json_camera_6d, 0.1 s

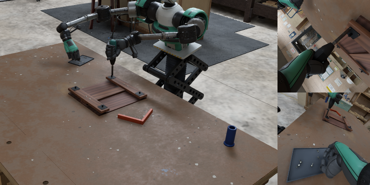R -389 -205 2357, 15 81 56, 47 45 -76, 0, tips 17 37 107, 18 58 108, 6 44 74, -10 40 66, -21 39 60. L -159 -195 2020, -23 53 -82, 96 -3 -29, 0, tips 36 -65 102, 20 -36 73, 5 -34 72, -9 -30 70, -21 -28 68. Base. Camera 1714, 5 -88 -47
{"right": {"position": [-0.389, -0.205, 2.357], "rotation": [0.873, -0.374, 0.313, 0.465, 0.446, -0.765], "gripper": 0.000, "thumb": [0.017, 0.037, 0.107], "index": [0.018, 0.058, 0.108], "middle": [0.006, 0.044, 0.074], "ring": [-0.010, 0.040, 0.066], "little": [-0.021, 0.039, 0.060]}, "left": {"position": [-0.159, -0.195, 2.020], "rotation": [0.180, 0.846, 0.502, 0.957, -0.033, -0.287], "gripper": 0.000, "thumb": [0.036, -0.065, 0.102], "index": [0.020, -0.036, 0.073], "middle": [0.005, -0.034, 0.072], "ring": [-0.009, -0.030, 0.070], "little": [-0.021, -0.028, 0.068]}, "base": [0.000, 0.000, 0.000]}

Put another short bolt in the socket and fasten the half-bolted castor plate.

{"right": {"position": [-0.390, -0.205, 2.356], "rotation": [0.873, -0.374, 0.313, 0.466, 0.446, -0.765], "gripper": 0.000, "thumb": [0.017, 0.037, 0.107], "index": [0.018, 0.058, 0.108], "middle": [0.006, 0.044, 0.075], "ring": [-0.010, 0.040, 0.065], "little": [-0.021, 0.039, 0.060]}, "left": {"position": [-0.159, -0.193, 2.023], "rotation": [0.185, 0.845, 0.502, 0.956, -0.037, -0.290], "gripper": 0.000, "thumb": [0.033, -0.074, 0.097], "index": [0.022, -0.044, 0.052], "middle": [0.005, -0.043, 0.051], "ring": [-0.011, -0.039, 0.046], "little": [-0.023, -0.041, 0.045]}, "base": [0.000, 0.000, 0.000]}
